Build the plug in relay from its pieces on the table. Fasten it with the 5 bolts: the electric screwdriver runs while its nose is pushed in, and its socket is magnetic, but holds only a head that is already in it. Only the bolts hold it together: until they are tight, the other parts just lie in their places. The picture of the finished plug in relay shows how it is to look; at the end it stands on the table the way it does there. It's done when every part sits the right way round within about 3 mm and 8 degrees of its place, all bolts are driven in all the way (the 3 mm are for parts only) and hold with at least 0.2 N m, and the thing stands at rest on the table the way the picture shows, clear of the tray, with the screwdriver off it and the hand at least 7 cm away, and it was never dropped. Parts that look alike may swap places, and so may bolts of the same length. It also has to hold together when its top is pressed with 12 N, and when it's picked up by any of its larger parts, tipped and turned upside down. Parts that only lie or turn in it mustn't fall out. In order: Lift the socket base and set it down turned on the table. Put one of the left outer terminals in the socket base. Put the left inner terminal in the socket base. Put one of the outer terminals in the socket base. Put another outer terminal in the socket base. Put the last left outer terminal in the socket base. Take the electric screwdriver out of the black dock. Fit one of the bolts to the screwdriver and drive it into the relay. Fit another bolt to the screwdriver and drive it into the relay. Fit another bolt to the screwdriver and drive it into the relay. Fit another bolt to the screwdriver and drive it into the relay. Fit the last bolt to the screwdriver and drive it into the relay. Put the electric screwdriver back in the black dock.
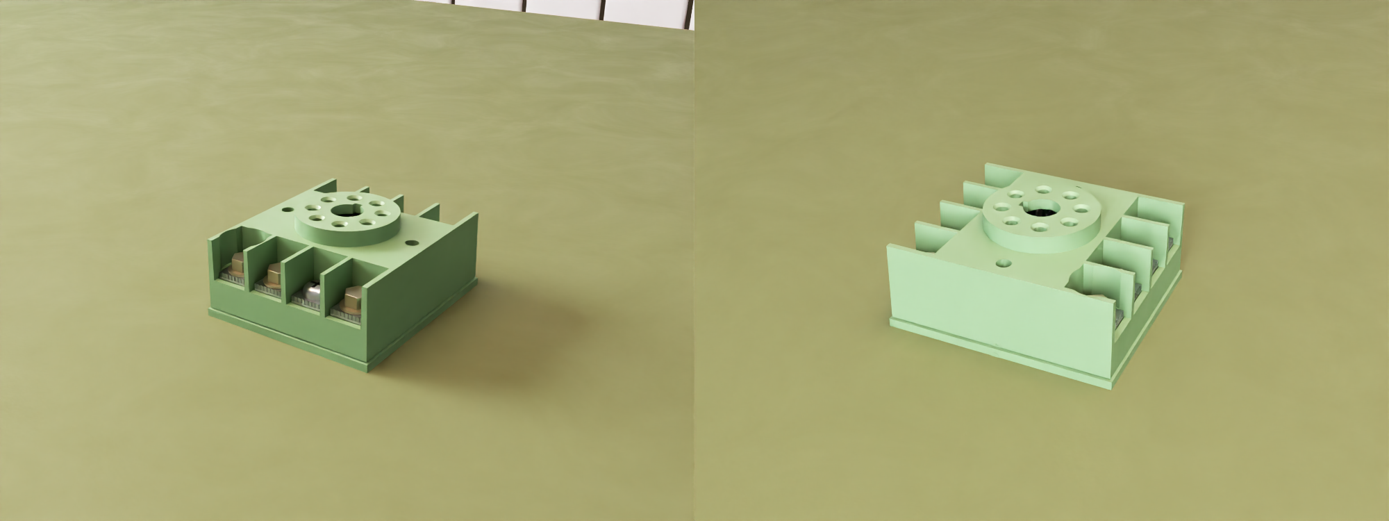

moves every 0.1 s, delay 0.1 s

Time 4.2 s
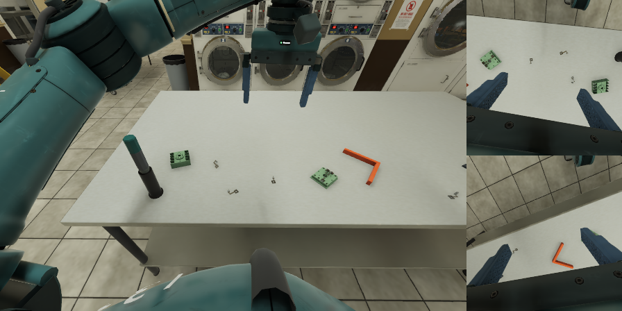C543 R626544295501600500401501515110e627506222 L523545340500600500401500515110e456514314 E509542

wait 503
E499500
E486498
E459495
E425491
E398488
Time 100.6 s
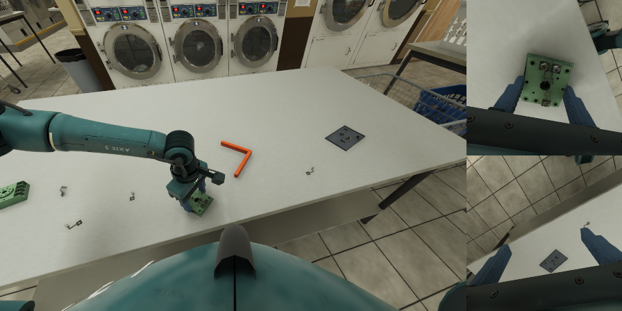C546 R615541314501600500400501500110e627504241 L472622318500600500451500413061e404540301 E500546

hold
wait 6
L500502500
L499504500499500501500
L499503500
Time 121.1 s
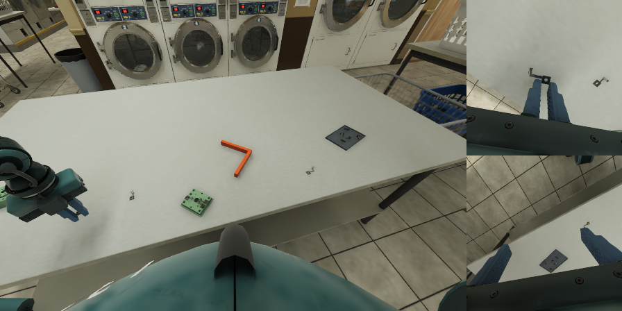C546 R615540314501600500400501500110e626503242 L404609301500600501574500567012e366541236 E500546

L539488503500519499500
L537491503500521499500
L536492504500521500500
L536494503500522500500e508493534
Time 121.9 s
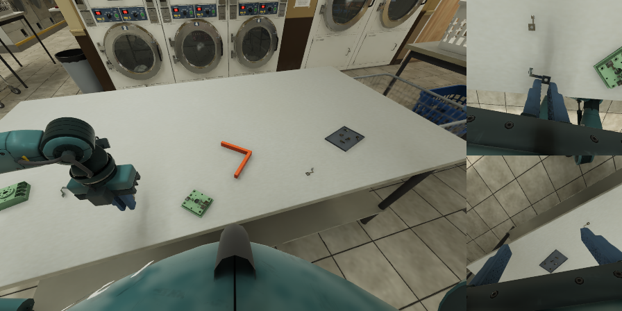C546 R615542314501600500400501500110e627504241 L437604303500600500600500509012e372539264 E500546

L535499503500522500500e520495535
L536500503500521499500
L538500504500520499500
L540505503500519500500
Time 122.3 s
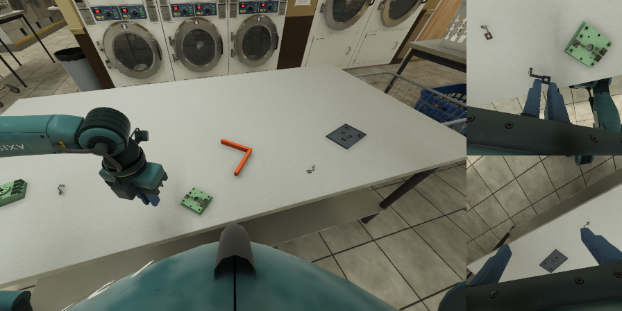C546 R615539314501600500400501500110e626502242 L453600305501600500597499476012e380534280 E500546

L540509502500517500500
L539513502500513499500
L534517502500509499500
L522521501501505499500
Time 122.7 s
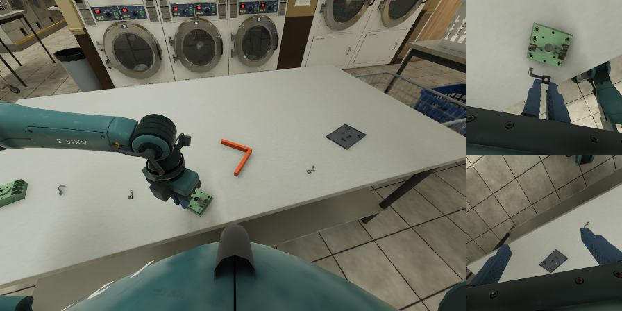C546 R615539314501600500400501500110e626502242 L468604306500600499590500456012e395536295 E500546

L511521501501502500500
L504517501
L501511500
L500505500
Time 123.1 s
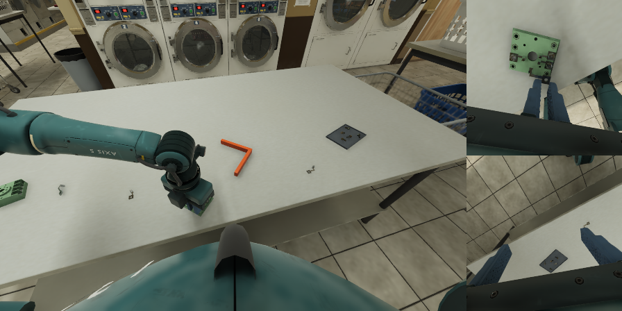C546 R615539314501600500400501500110e626502242 L475613306500600500588500452012e402540300 E500546

hold
L500500500
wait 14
L500503500500501500500
L500507500
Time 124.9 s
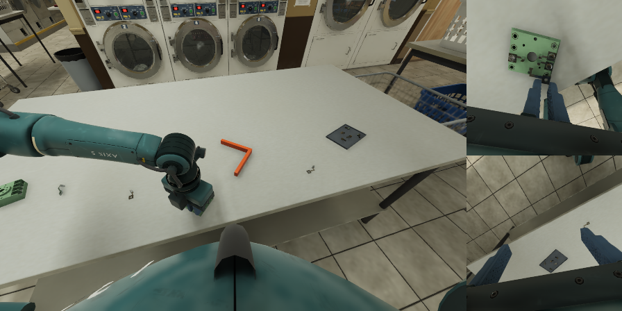C546 R615539314501600500400501500110e626502242 L475614306500600500587500452012e402541300 E500546

L500508500499501500500
L500506500
L500505500500501501500
L501504500
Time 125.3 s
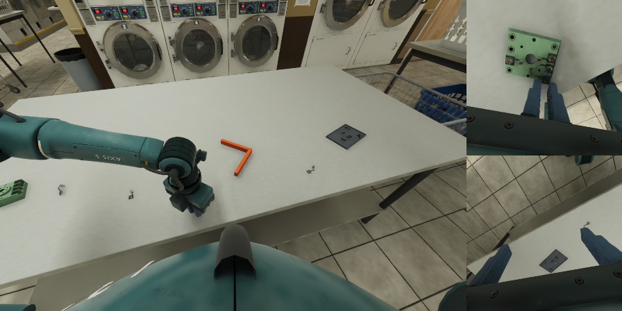C546 R615539314501600500400501500110e626502242 L475617306500600499587499450012e402543300 E500546

hold
L500502500
hold
L499501500
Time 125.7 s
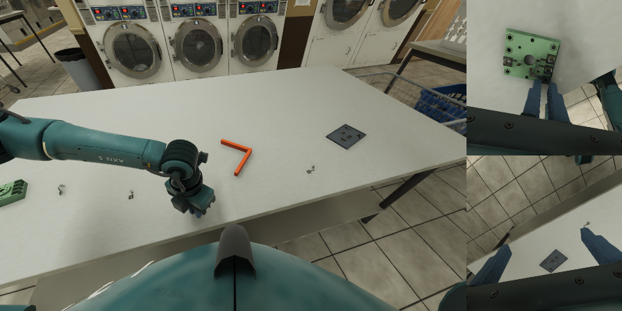C546 R615539314501600500400501500110e626502242 L475618306499600500586500450012e403543301 E500546

hold
hold
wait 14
L500500500500500500505
hold
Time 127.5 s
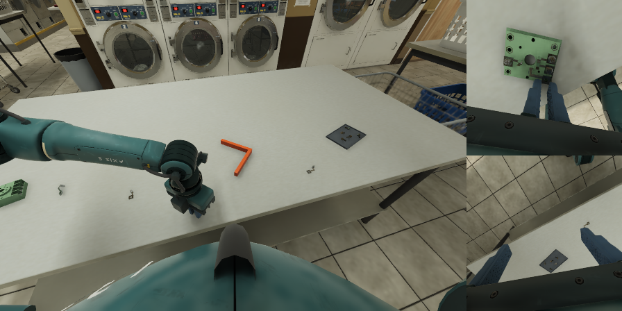C546 R615539314501600500400501500110e626502242 L475618306499600500586500450012e403544301 E500546

hold
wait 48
L500496500
L501489500
L498480501500501500500
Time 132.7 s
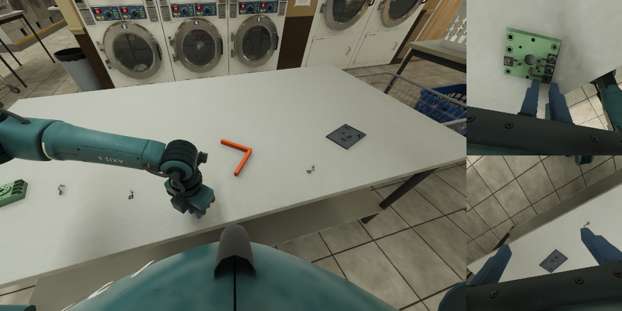C546 R615539314501600500400501500110e626502242 L475618306499600500586500450017e403543301 E500546

L492473502
L482471504500504500500
L472473506499508500500
L465479508499512500500
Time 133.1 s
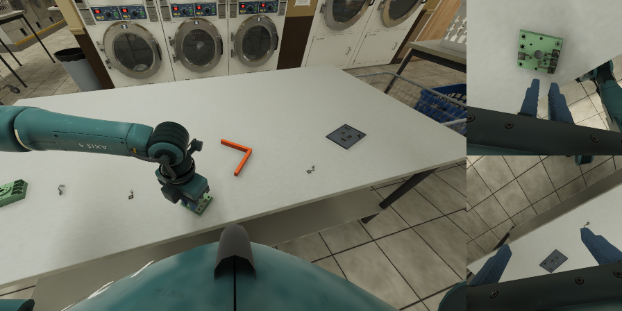C546 R615539314501600500400501500110e626502242 L472608307500600500586500448017e398538297 E500546

L462485509500514500500
L461490510500516500500
L461495510500517500500e475497471
L460498511500517500504
